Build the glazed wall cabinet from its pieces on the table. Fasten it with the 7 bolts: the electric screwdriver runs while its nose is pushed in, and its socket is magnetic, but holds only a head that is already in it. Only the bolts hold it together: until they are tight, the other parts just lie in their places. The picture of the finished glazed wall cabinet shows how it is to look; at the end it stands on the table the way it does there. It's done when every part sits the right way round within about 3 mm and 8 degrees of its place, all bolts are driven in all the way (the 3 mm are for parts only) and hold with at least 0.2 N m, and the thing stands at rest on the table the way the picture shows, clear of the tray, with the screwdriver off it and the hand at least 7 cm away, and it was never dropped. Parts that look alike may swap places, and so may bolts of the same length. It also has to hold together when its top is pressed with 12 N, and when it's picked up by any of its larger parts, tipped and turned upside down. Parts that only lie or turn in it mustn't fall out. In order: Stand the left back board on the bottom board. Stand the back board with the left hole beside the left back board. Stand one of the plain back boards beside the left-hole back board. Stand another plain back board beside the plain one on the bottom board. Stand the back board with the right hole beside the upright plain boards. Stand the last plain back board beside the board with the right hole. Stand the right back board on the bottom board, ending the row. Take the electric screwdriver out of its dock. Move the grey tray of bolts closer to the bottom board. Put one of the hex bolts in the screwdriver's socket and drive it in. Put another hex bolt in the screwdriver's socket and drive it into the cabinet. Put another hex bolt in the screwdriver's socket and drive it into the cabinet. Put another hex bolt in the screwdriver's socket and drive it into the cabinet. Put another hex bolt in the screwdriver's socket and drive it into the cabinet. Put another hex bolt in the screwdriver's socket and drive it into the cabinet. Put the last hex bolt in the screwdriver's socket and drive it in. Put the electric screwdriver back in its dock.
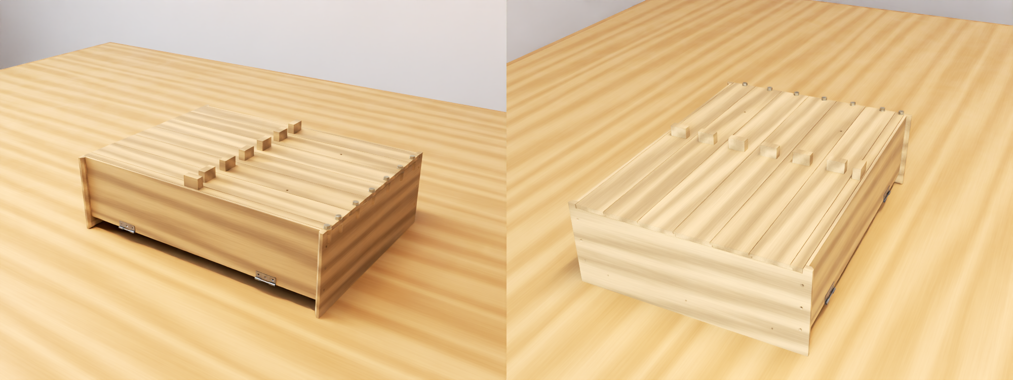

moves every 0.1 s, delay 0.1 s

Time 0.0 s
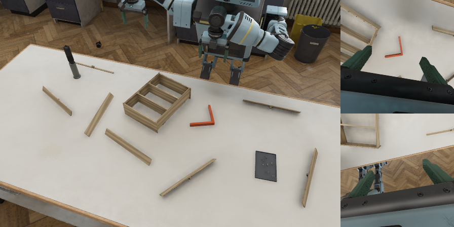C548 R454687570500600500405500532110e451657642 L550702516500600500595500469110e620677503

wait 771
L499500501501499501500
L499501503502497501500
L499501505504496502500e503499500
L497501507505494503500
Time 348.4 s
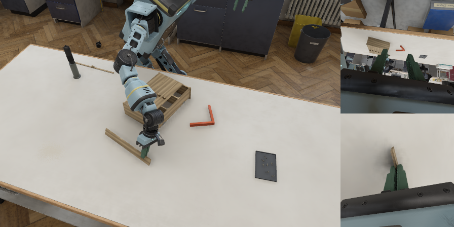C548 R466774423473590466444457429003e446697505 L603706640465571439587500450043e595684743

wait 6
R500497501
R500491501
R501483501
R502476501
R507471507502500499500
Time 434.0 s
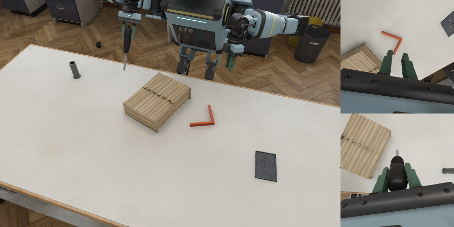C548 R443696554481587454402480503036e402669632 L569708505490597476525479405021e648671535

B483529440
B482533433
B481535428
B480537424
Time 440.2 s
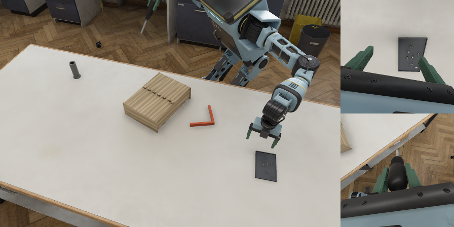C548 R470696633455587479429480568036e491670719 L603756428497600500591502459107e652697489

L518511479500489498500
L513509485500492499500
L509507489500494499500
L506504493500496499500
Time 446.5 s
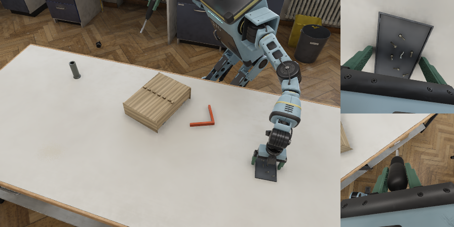C548 R470696633455587479430480568036e491669719 L610779413500600500597500477107e632699482

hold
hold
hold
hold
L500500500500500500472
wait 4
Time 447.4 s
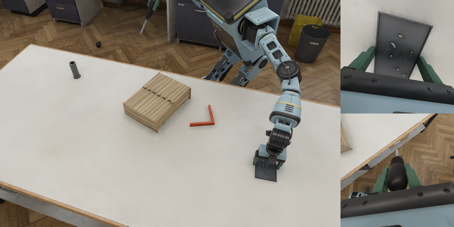C548 R470696633455587479430480568036e491669719 L610779413500600500597500477096e632699482

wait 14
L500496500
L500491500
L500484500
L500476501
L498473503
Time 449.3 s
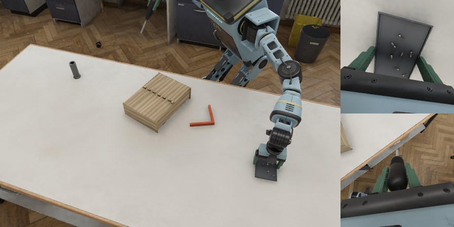C548 R470696633455587479430480568036e491669719 L610776412500600500597500477096e634698482

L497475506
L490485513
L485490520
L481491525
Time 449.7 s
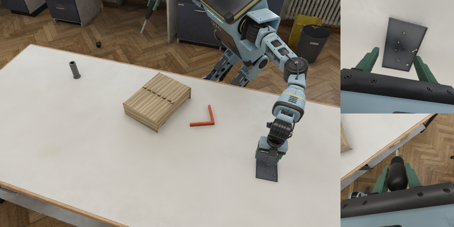C548 R470696633455587479430480568036e491669719 L607766416500600500597500477079e640696484

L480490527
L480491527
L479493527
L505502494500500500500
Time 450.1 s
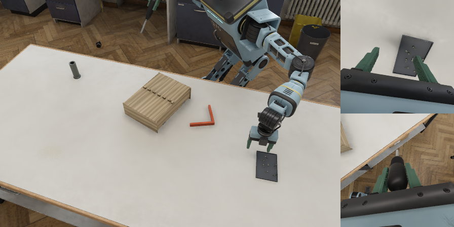C548 R470696633455587479430480568036e491669719 L599762427500600500597500477079e646696487

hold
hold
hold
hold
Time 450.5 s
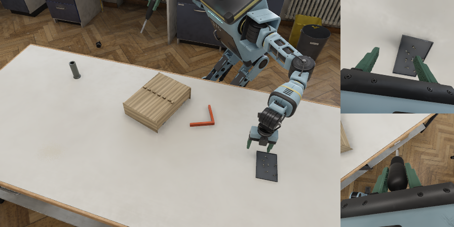C548 R470696633455587479430480568036e491669719 L600763425500600500597500477079e646696486

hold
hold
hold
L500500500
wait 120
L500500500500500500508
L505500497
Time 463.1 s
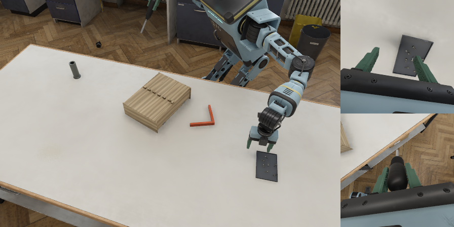C548 R470696633455587479430480568036e491669719 L600763425500600500597500477079e646696486

L511499493500500500520
L517498489
L522498487500500500506
L520498488
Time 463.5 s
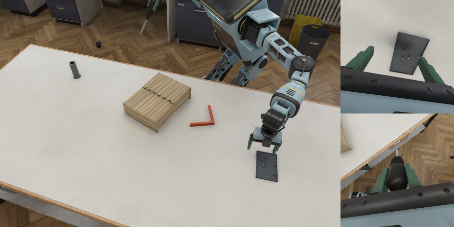C548 R470696633455587479430480568036e491669719 L604762423500600500597500477101e646696486

L516499491500500500503
L510499494
L507499496
L504500498
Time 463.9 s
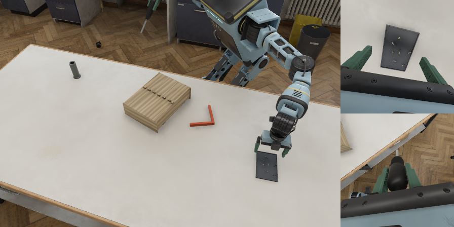C548 R470696633455587479430480568036e491669719 L611762419500600500597500477110e646696486

hold
hold
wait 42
L500501499
L499508497
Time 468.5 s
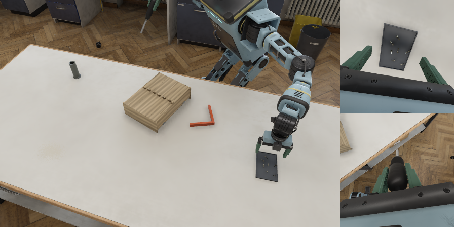C548 R470696633455587479430480568036e491669719 L612762418500600500597500477110e646696486

L498514494
L498517493
L499518492500501500500
L499520491
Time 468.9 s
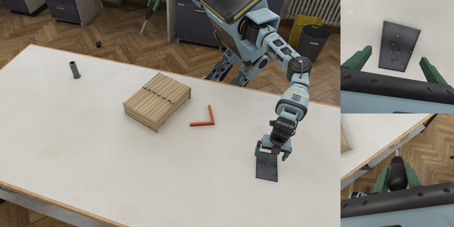C548 R470696633455587479430480568036e491669719 L611767416500600500597500477110e642696485

L498522491
L498520494
L499515498
L500509501500500500500
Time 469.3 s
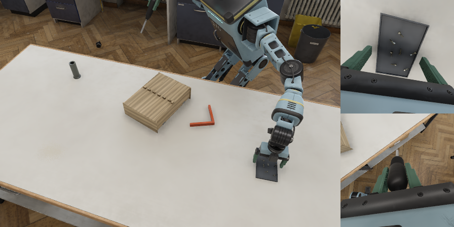C548 R470696633455587479430480568036e491669719 L611776412500600500597500476110e634699482

L500506501
L499504500
L500502500
hold
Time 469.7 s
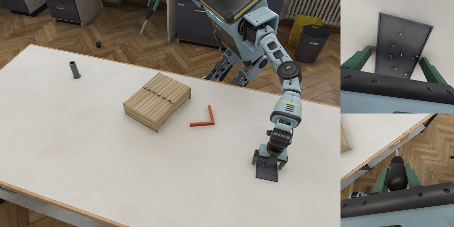C548 R470696633455587479430480568036e491669719 L611779413500600500597500476110e633700482

L501500500
hold
hold
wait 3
L500500500500500500470
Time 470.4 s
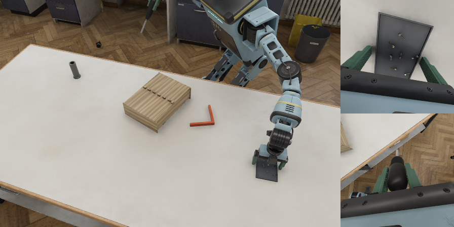C548 R470696633455587479430480568036e491669719 L611779413500600500597500476110e633700482

hold
hold
hold
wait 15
L499496500
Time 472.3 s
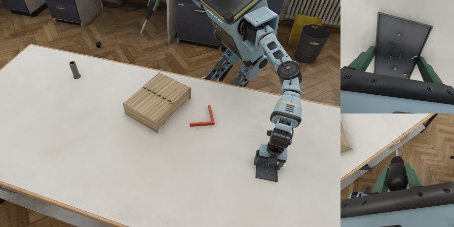C548 R470696633455587479430480568036e491669719 L611779413500600500597500476096e633700482

L499491500
L500483500
L501475500
L499473502
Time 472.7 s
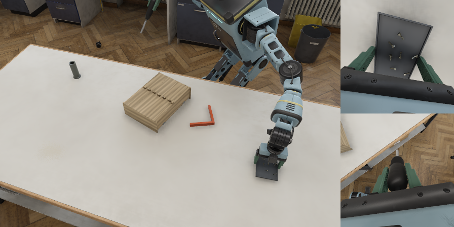C548 R470696633455587479430480568036e491669719 L611775413501600500597499476096e634699482

L495475506
L489479514
L484483521
L481486526
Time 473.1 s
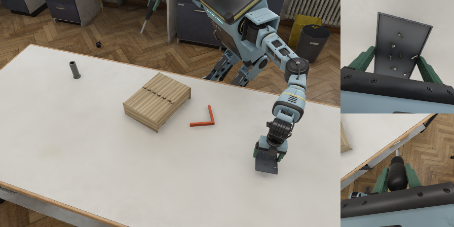C548 R470696633455587479430480568036e491669719 L607766417501600500597499476096e640696484

L479487527
L479489528
L479490528
L479490527
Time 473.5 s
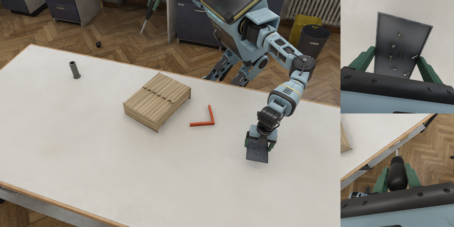C548 R470696633455587479430480568036e491669719 L598762428501600500597499476096e647695487

L478490527e503503502
L479490527
L480488527
L479487527
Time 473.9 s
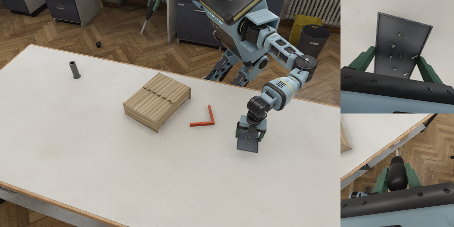C548 R470696633455587479429480568036e491670719 L589759440501600500597499476096e649696488

L479489527
L479489527
L479488527
L479488527
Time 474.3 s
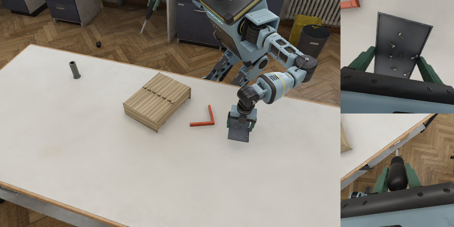C548 R470696633455587479430480568036e491670719 L580755452501600500597499476096e648696487

L479489527
L479489527
L479489527
L479489528
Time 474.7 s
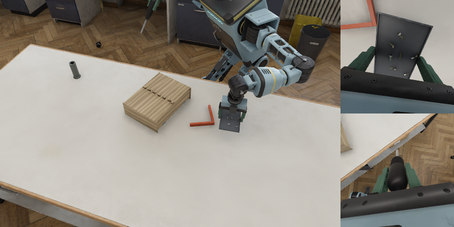C548 R470696633455587479430480568036e491670719 L571751464501600500597499476096e645695486

L479490528e486494495
L479490527
L479490527
L481491527e482496495
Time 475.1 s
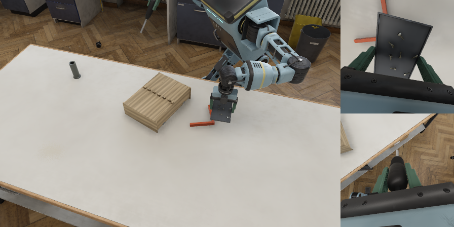C548 R470696633455587479430480568036e491669719 L561748475501600500597499476096e639694484

Re500501500 L480490526
L480490527e479493495
Re500503499 L480490527
L478487526500500501500e477489496
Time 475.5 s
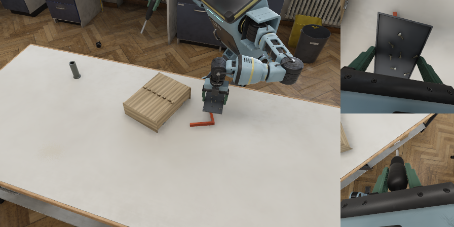C548 R470696633455587479430480568036e491669720 L552744487500600500597500476096e630693481

Re499504499 L481491527
L478485527e474487498
Re500504499 L481491529
L478487527e472487500
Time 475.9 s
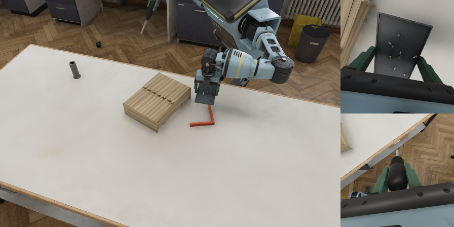C548 R470696633455586478430480568036e491669719 L543741499500600500597500476096e619690480

Re500504499 L481492528
L480486524e474487502
Re500504499 L487493521
L489490514e485490502
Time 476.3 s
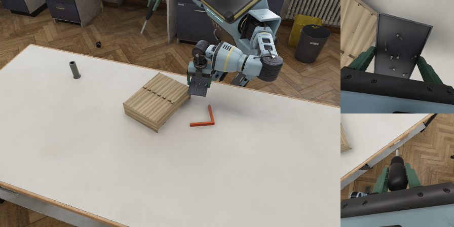C548 R470696633455587479430480568036e491669719 L534738510500600500597500476096e607687480

Re499503499 L496497509
L496493504e496493501
hold
hold
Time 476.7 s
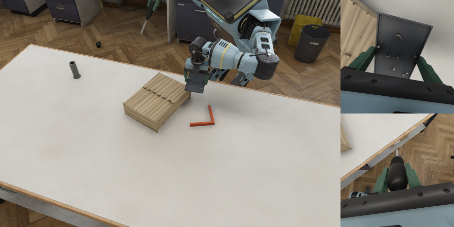C548 R470696633455587479430480568036e491669719 L532737513500600500597500476096e602685481

hold
hold
B500500501
B500500508
B500500520
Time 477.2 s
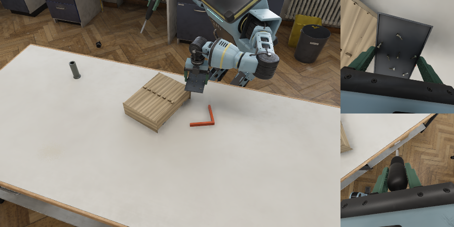C548 R470696633455587478429480568036e491669719 L532737513500600500597500476096e602685481

B500501535
B501501548
B501501558
B500502566
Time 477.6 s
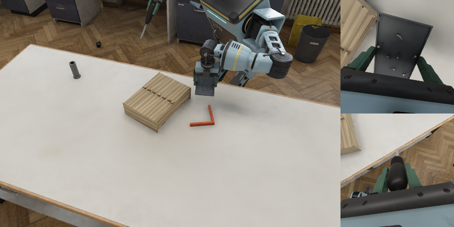C548 R470696617458587473422480559036e482669708 L546737505500600500599500488096e616685481

B500502570
B501502572
B501501571
B500501567
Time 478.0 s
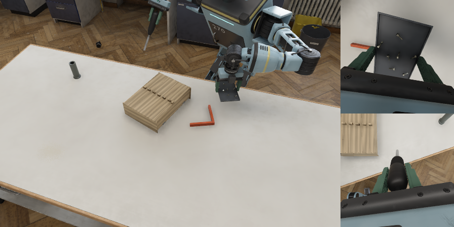C548 R476696588465587465411480541036e468669680 L574737496500600500600500509096e647685487

B500501559
B500501548
B500501536
B501501522
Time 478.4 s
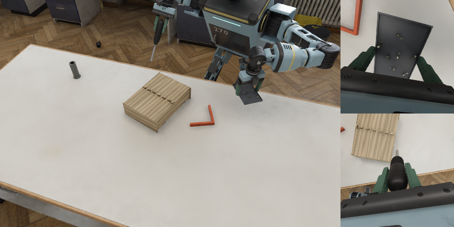C548 R484696567471587460405480526036e461669655 L597737493500600500597500526096e672685497

hold
hold
hold
hold
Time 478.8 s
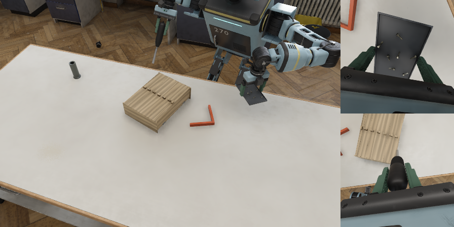C548 R486696564472587459405480523036e460669649 L600737492500600500596500528096e677685499

hold
hold
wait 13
L500500500
L499508498
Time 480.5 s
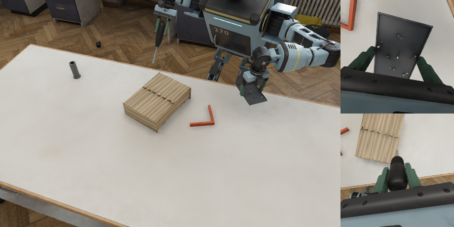C548 R486696564472587459405480523036e460669649 L600737492500600500596500528096e677685499

L499517497
L499524495
L499528494
L498529494
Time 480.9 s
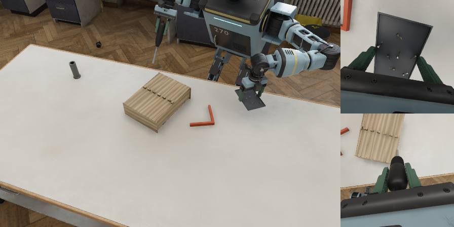C548 R486696564472587459405480523036e460669649 L599747490500600500596500528096e676688499

L498530494
L498530494e495509498
L498530494
L498529494
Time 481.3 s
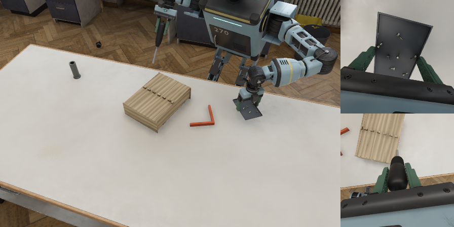C548 R486696564472587459405480523036e460669649 L598761487500600500596500528096e674693498

L499527495
L500522497
L500516499
L500511500e496502499
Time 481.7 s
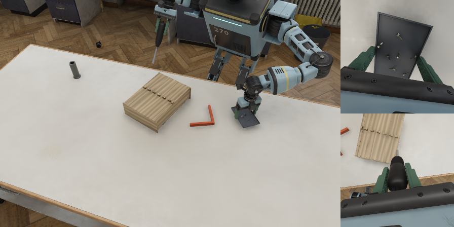C548 R486696564472587459405480523036e460669649 L598774485500600500596499528096e672698497

L500508500
L500505500
L500503501
L500500500
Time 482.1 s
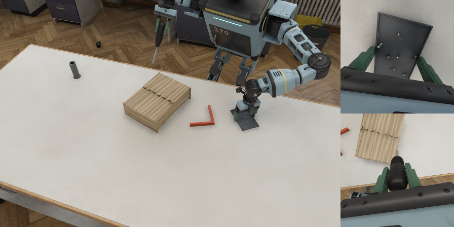C548 R486696564472587459405480523036e460669649 L598778485500600500596500528096e670700497

L501499500
hold
L500498501
hold
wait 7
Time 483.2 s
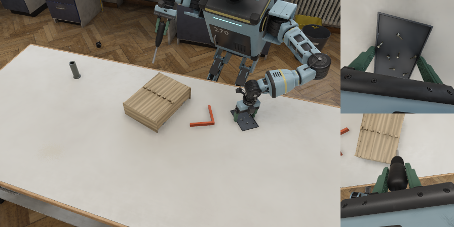C548 R486696564472587459405480523036e460669649 L598779485500600500596500528096e670700497

L500498500
hold
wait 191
R502499498500500499500 L500501500500500500514
R509498492501499496500 L500501500500500500510
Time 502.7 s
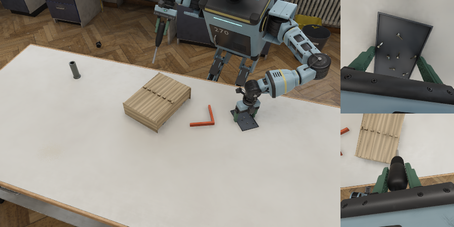C548 R486696564472587459405480523036e460669649 L598779485500600500596500528096e670700497

R517498483502498493500 L501499501
R525498472502497490500 L501492500
R531499466503496487500 L501485499500502500489
R534499465504496486500e508494461 L501479497500510500500
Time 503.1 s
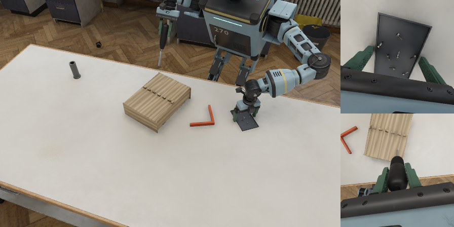C548 R493696557482590461403490520036e461667640 L598778485500600500596500528106e670700497

R534498466503496486500 L501477496500518500484e503489500
R534496466503496486500 L500482495500524500500
R533495465504496485500 L499488493500528500481
R533496465504496485500 L499495493500530500500
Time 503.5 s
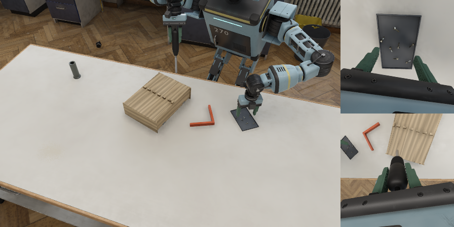C548 R508695542505594466401510514036e465665623 L598769483500600500600500504078e672696497

R532496467503496486500e515502464 L499495492500530500480
R527496472503497488500 L500496492500530500500
R520496479502498491500 L500496493500530500480
R514498486502498494500 L500496493500530500500
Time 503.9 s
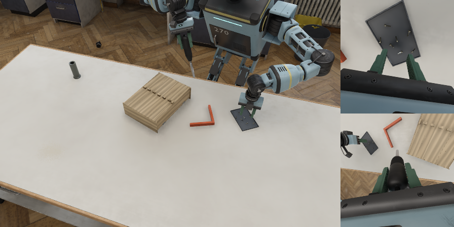C548 R521694527526593473405530510036e471666607 L598766480500600500592500460045e671695497

R510498491501498496500 L500495493499529500485e498496499
R506499494500499497500 L501498494499526500500
R503499496500500498500 L501500494500521500494
R502498498500500498500 L500501495500517500500
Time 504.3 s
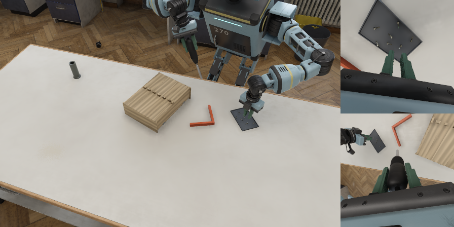C548 R526694523533591476407536508036e474668601 L598765477500600500566500425016e671694497

R502499499 L499504496500513500500
L499508497500507500500
L500510499500503500500
R500499500 L500509500
